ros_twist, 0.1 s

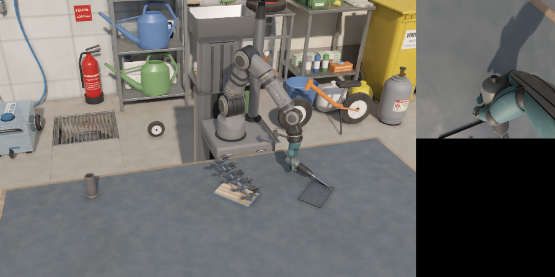R 427 150 811, 77 -23 -59, -50 33 -80, 2, tips 13 28 104, 18 45 105, 4 42 103. Base. Camera 1742 -602 1843, -82 24 -52, 27 96 1

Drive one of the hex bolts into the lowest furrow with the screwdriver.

twist: {linear: {x: 0.030, y: -0.006, z: 0.032}, angular: {x: -0.41, y: -0.39, z: 0.20}}
gripper: {position: 0.000}
thumb: {thumb_x: 0.000, thumb_y: 0.000, thumb_z: 0.000}
index: {index_x: 0.000, index_y: 0.000, index_z: 0.000}
middle: {middle_x: 0.000, middle_y: 0.000, middle_z: 0.000}
cmd_vel: {linear: {x: 0.000, y: 0.000}, angular: {z: 0.00}}
